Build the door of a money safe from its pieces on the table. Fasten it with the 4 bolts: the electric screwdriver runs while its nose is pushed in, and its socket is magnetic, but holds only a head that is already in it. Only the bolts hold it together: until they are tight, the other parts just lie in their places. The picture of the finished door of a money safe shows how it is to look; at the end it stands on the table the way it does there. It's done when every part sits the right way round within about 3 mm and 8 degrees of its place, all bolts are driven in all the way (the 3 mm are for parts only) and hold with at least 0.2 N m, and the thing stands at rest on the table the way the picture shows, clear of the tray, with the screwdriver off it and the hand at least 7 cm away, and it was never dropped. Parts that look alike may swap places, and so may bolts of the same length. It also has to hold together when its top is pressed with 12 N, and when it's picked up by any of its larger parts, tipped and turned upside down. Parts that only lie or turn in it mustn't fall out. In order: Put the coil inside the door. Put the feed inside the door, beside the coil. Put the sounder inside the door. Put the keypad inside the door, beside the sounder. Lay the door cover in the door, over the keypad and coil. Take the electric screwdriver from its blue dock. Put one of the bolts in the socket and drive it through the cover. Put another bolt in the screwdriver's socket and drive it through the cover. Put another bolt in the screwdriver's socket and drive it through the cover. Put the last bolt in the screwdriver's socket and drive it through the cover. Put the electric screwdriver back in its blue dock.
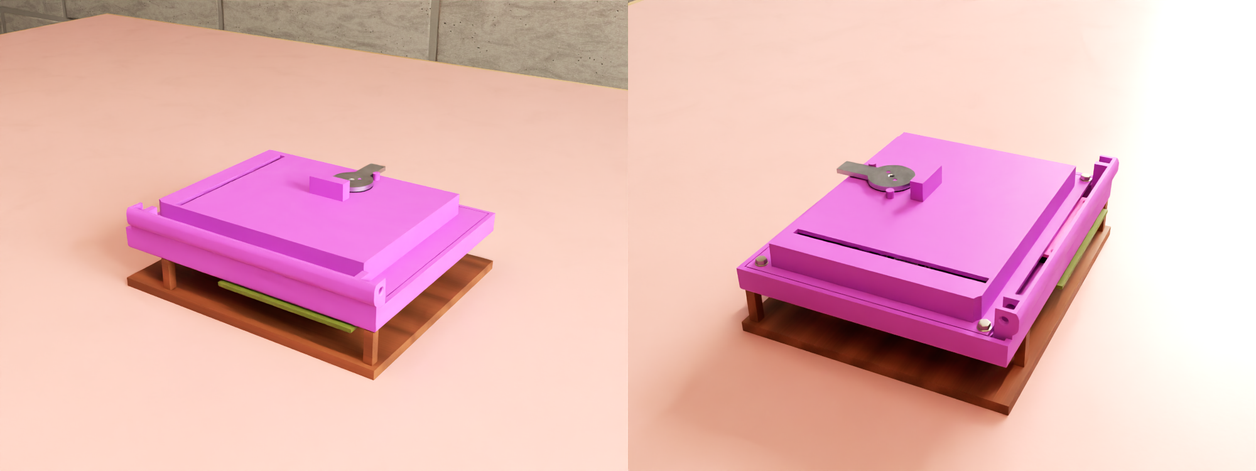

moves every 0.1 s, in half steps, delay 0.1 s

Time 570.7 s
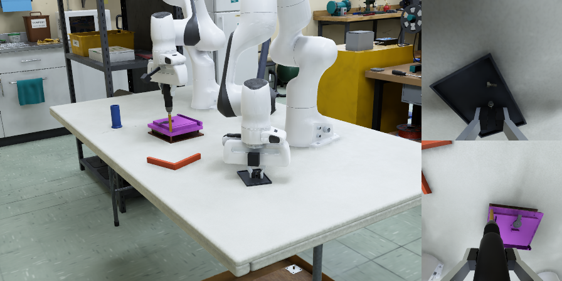C518 R453598677501600500432501574034e464491782 L526643577500600500596500473010e545496627

hold
L500502500500500500490
L498500499
hold
hold
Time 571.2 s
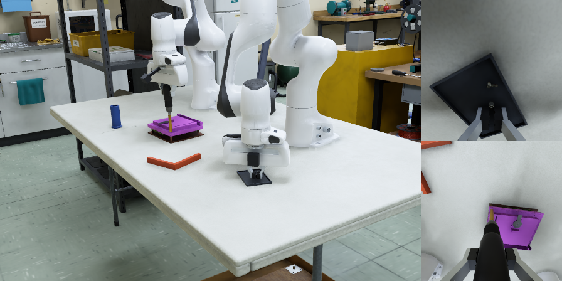C518 R453598677501600500432501574034e464492781 L526643577500600500596500473003e544496627

hold
R500508500
hold
hold
hold
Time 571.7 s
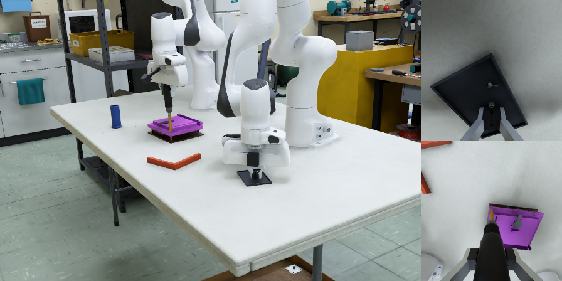C518 R453598676501600501432501574034e464492781 L526643577500600500596500473002e544496627

hold
hold
hold
R499508502
hold
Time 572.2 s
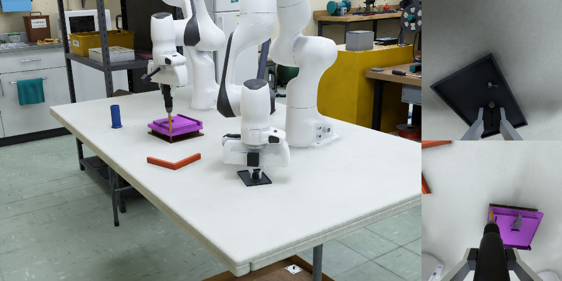C518 R453598676501600501432501574034e464492781 L526643577500600500596500473002e544496627

hold
R500506500
hold
hold
hold
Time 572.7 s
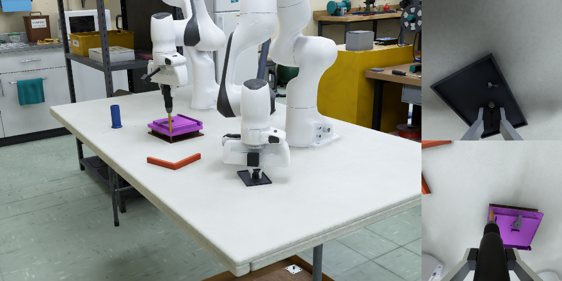C518 R453598676501600501432501574034e464492781 L526643577500600500596500473002e544496627

R500508500
hold
hold
R501508503
hold
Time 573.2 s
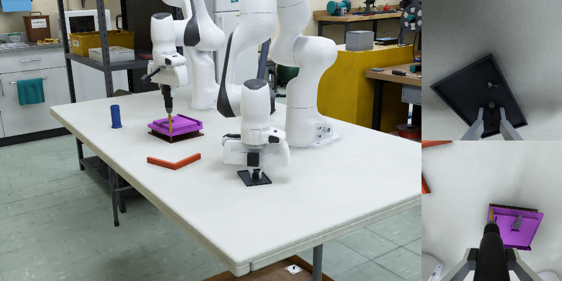C518 R453598676501600501432500573034e464492781 L526643577500600500596500473002e544496627

hold
hold
hold
hold
hold
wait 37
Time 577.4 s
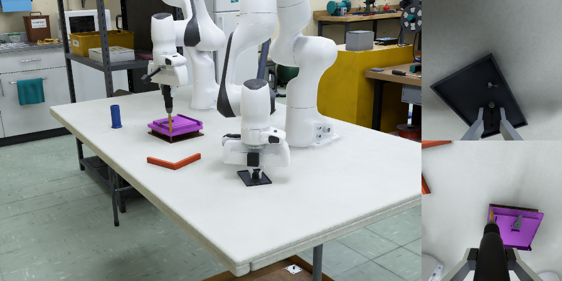C518 R453599677501600500432501574034e464492781 L526643577500600500596500473002e544496627

hold
hold
hold
hold
hold
hold
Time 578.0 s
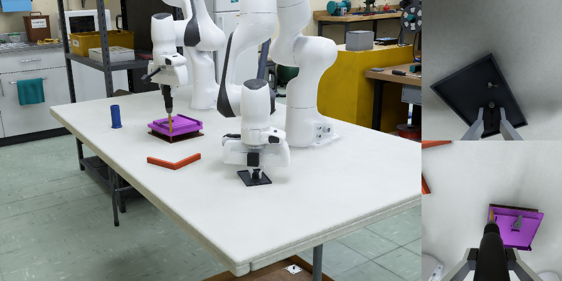C518 R453599677501600500432501574034e464492781 L526643577500600500596500473002e544496627

hold
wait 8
Le515498491
Le525498485
Le529498483
L500500500e529498483
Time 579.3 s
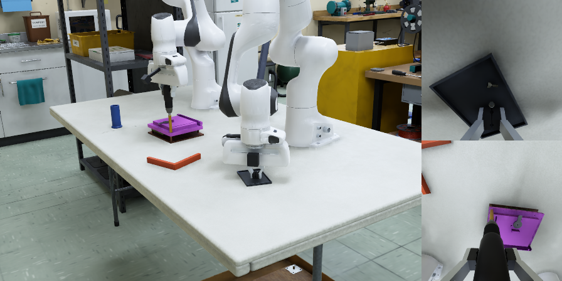C518 R453599677501600500432501574034e464492781 L526643577500600500596500473002e547496625

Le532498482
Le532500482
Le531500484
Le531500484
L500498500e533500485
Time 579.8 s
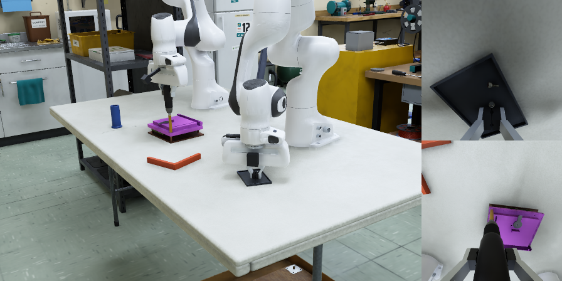C518 R453599677501600500432501574034e464492781 L526643577500600500596500473002e553495622

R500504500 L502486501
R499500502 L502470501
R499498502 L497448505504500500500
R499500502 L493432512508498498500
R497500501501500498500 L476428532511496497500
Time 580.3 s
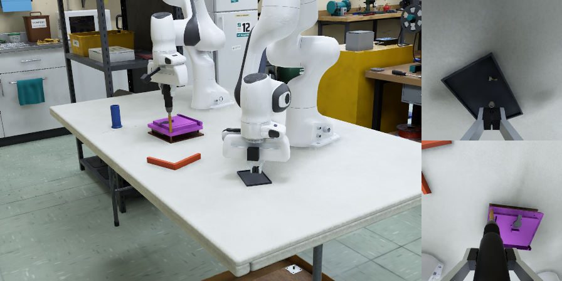C518 R453598677501600500432501574034e464492781 L526637577500600501596501473002e560492624

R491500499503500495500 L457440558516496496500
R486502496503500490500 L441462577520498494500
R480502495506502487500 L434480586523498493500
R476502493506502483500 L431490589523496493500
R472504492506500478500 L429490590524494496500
